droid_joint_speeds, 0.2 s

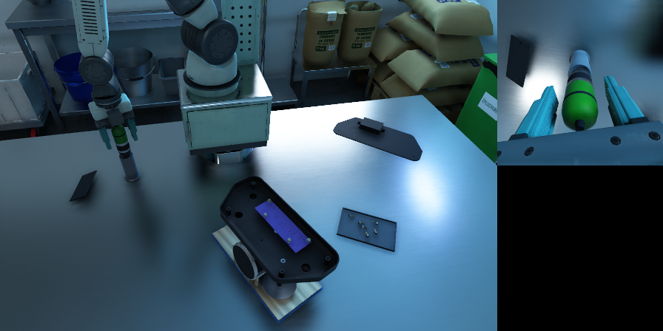R joints 65 27 -7 143 18 10 -107, 98 -303 911, 0 0 -100, -34 94 0, 62. Camera 883 -114 1517, -70 16 -69, 20 98 2

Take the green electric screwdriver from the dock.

[0.01, 0.00, 0.01, 0.00, 0.00, 0.00, 0.00, 0.76]
